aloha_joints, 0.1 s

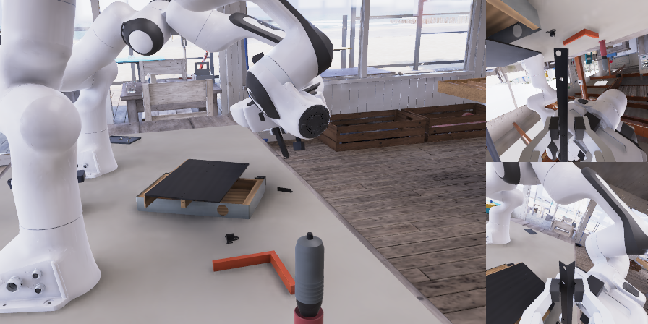R joints 26 13 -26 131 92 99 -164, 535 -132 308, -9 99 6, 93 6 36, 16. L joints 45 53 -29 78 87 103 -143, 584 -107 205, -60 -75 -29, 72 -66 21, 17. Camera 260 -1189 486, 19 93 -31, 98 -21 -4
[0.788, 0.917, -0.510, 1.356, 1.525, 1.791, -2.504, 0.22, 0.459, 0.230, -0.447, 2.294, 1.610, 1.735, -2.865, 0.20]

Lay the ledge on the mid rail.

[0.788, 0.917, -0.510, 1.356, 1.525, 1.791, -2.504, 0.00, 0.459, 0.230, -0.447, 2.294, 1.610, 1.735, -2.866, 0.14]
